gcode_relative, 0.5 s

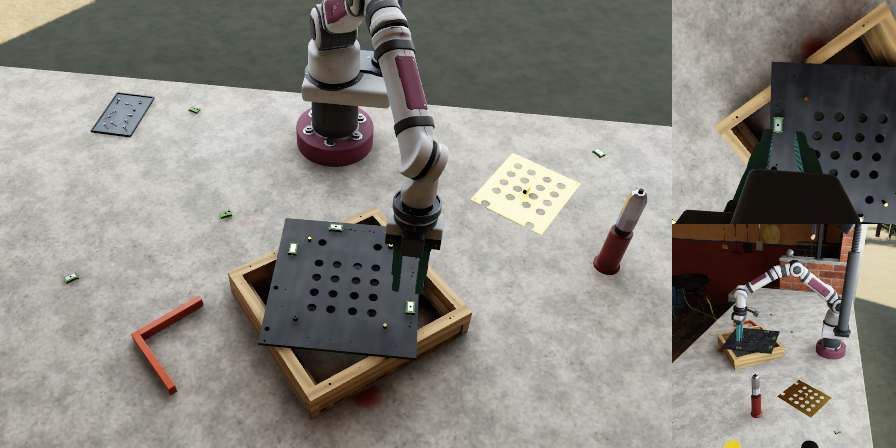R 479 188 129, 10 1 -100, -1 -100 -1, 25. Camera 1135 170 966, -67 -10 -73, -15 99 0

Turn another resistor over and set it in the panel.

G91 G1 X-23.3 Y-85.4 Z-5.5 A-2.0 B1.6 C-28.0 S22.9
